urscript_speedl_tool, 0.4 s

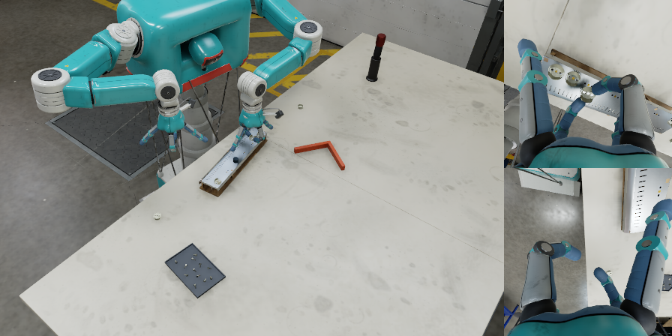R -235 952 1078, 0 100 0, 8 0 -100, 30, tips 0 -22 111, 95 0 110, 0 22 111, -96 0 108. L 4 1031 1196, 0 100 0, 66 0 -75, 18, tips 0 16 111, 86 0 117, 0 -15 110, -85 0 118. Base. Camera 1091, 0 70 71, 100 0 0

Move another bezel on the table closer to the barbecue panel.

speedl(in_tool([0.000, 0.000, 0.000, 0.00, 0.00, 0.00]), a=5) # right
rq_move(196) # right
set_thumb([0.000, 0.000, 0.000]) # right
set_index([0.000, 0.000, 0.000]) # right
set_middle([0.000, 0.000, 0.000]) # right
set_ring([0.000, 0.000, 0.000]) # right
speedl(in_tool([-0.002, 0.001, 0.037, 0.00, 0.00, 0.09]), a=5) # left
rq_move(225) # left
set_thumb([0.000, 0.002, 0.003]) # left
set_index([0.007, 0.000, -0.005]) # left
set_middle([0.000, -0.006, 0.003]) # left
set_ring([-0.007, 0.000, -0.003]) # left
set_base([0.000, 0.000, 0.000])
